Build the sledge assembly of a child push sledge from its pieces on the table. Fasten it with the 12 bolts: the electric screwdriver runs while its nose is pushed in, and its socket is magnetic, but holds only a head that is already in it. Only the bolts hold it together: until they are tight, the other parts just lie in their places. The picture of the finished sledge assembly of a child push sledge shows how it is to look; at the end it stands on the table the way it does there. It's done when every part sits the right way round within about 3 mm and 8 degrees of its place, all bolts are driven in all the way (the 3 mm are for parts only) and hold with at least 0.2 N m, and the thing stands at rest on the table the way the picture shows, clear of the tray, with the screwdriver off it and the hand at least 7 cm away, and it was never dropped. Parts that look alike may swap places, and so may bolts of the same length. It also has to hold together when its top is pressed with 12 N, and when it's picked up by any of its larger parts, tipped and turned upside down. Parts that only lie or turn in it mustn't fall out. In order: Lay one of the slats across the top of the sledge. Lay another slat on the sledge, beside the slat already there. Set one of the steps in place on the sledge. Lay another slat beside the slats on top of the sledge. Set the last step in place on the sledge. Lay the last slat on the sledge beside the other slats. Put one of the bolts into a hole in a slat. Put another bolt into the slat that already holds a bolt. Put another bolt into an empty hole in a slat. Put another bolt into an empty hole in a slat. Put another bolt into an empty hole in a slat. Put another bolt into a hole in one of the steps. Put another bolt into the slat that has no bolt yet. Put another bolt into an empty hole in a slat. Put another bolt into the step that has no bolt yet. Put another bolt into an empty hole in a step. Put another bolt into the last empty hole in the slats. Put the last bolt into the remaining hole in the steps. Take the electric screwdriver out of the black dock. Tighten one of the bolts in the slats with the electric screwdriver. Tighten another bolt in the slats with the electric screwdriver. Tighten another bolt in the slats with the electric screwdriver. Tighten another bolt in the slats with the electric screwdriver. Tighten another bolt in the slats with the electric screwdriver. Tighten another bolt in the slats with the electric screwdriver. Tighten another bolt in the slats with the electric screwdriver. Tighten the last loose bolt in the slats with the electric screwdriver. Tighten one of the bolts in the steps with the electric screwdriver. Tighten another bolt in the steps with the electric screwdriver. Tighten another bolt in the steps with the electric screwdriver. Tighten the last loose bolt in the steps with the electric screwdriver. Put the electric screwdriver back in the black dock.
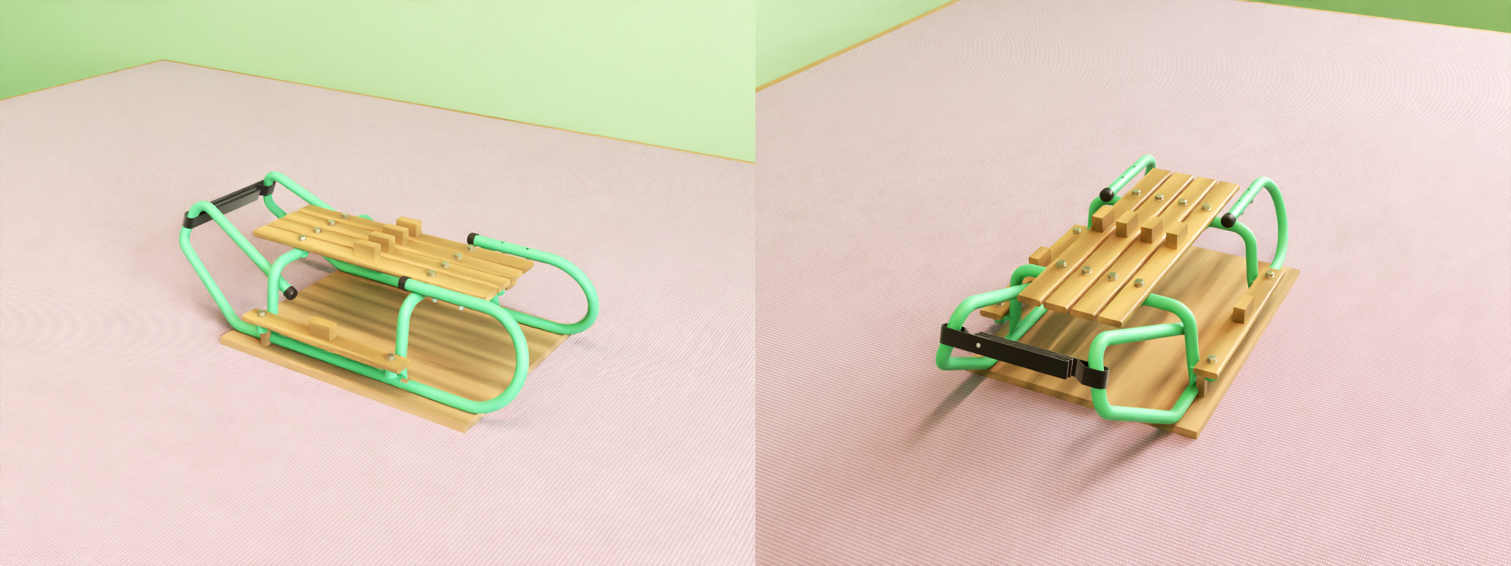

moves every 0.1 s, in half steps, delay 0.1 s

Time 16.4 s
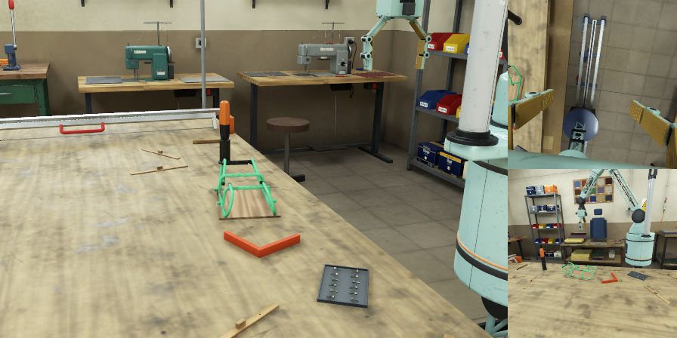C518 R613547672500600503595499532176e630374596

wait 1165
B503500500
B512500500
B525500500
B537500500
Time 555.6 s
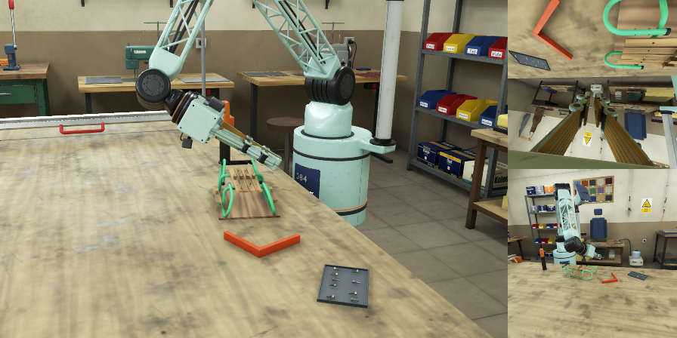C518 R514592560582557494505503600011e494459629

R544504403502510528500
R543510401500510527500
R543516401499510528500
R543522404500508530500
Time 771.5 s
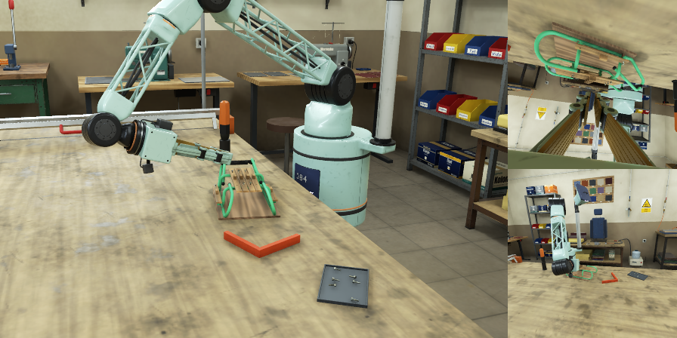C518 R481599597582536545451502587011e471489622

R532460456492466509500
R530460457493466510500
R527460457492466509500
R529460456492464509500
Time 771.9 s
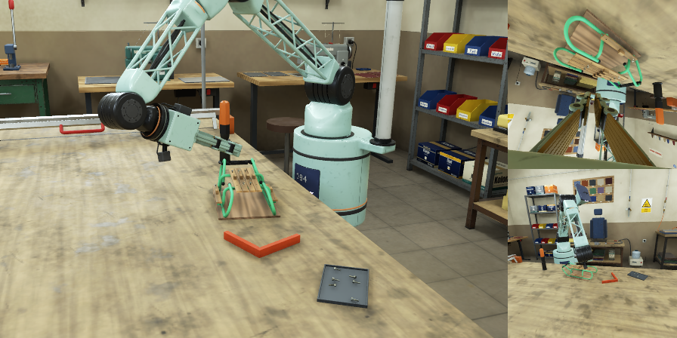C518 R486591589567545559433502574011e484484614

R527464457491464508500
R529462459491466508500
R529464459491466508500
R530468457489466506500
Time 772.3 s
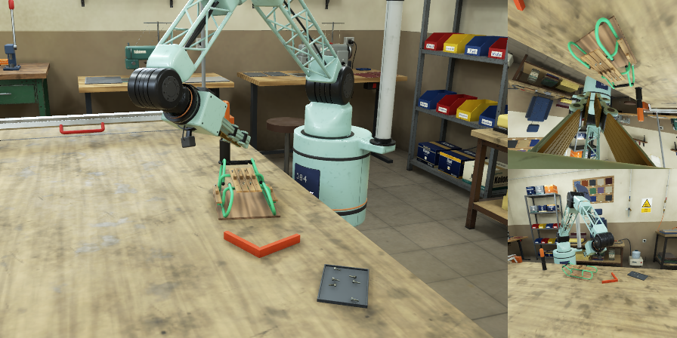C518 R493582578544555571414502551011e504476606

R530472457489464506500
R529478456489464506500
R530482454488466505500
R529486456486466504500
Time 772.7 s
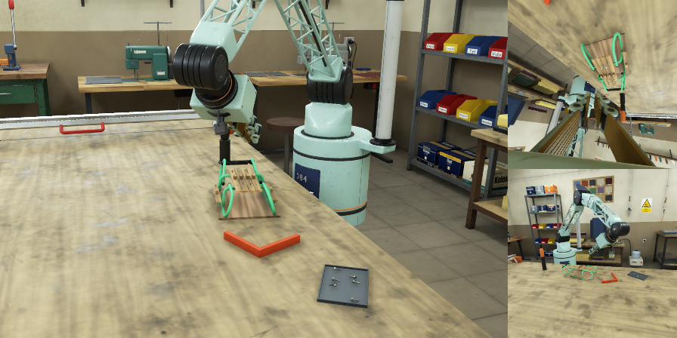C518 R500576568522563575404502527011e520471602

R527490457487466502500
R527498455487466502500
R527500455487466502500
R529504456485464502500
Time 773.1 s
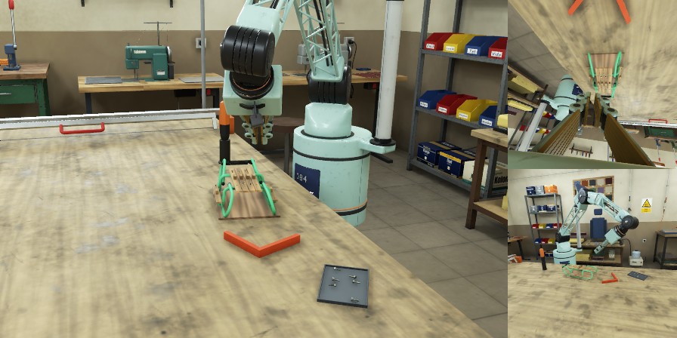C518 R505575560505569572400503505011e530469600

R529508456483464501500
R529514456484466499500
R529520453486466498500
R530522454484466497500
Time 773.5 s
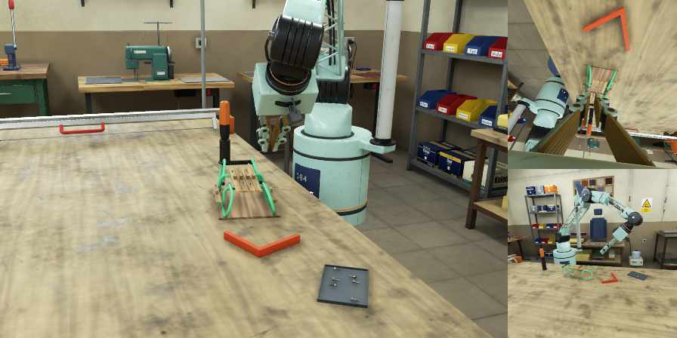C518 R512578549486576563403503475011e545465599

R530524454484464497500
R527530455483464495500
R529536453484466494500
R526540456484466494500
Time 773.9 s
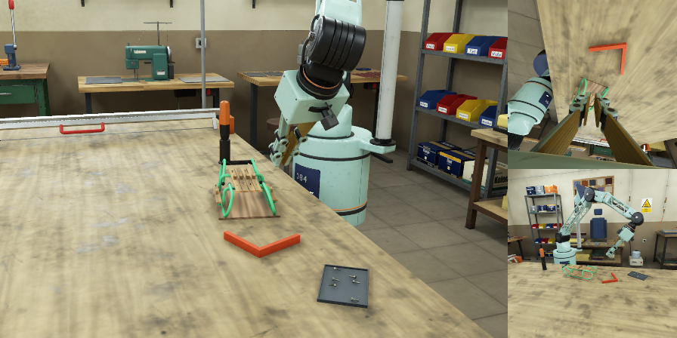C518 R518585539474582550413503451011e554463600

R530544454485466492500
R532544456485466492500
R530544452485464489500
R530544454485464489500
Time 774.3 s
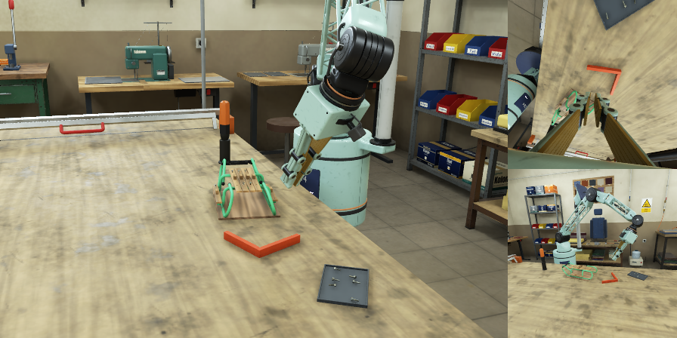C518 R525594529468588536429503430011e561462599

R529548456487466488500
R529548456487466488500
R526548456488466486500
R529544456488464486500
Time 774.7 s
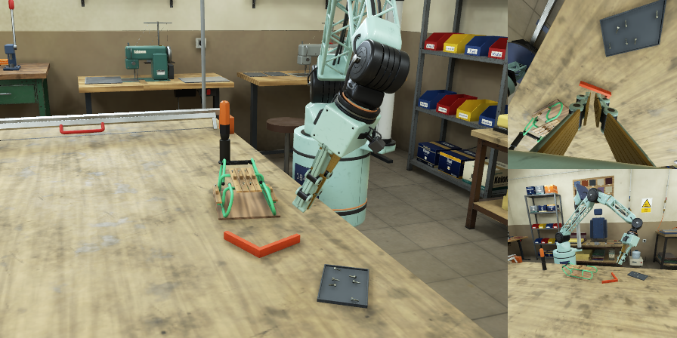C518 R531605519468592522450503414011e565463599

R529544456489464485500
R530544457489466485500
R527544457492466485500
R528542460492468485500
